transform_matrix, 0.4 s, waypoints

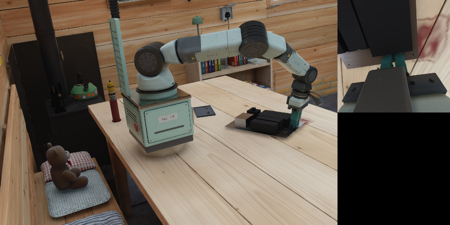R 551 -157 23, -8 16 -98, 90 44 0, 11. Camera -417 -1296 622, 32 89 -33, 92 -37 -11
matrix: -0.430 0.899 -0.080 0.551 0.884 0.437 0.164 -0.157 0.182 0.000 -0.983 0.023; gripper: 0.011

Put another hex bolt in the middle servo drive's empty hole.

matrix: -0.430 0.899 -0.080 0.557 0.884 0.437 0.164 -0.166 0.182 0.000 -0.983 0.061; gripper: 0.021
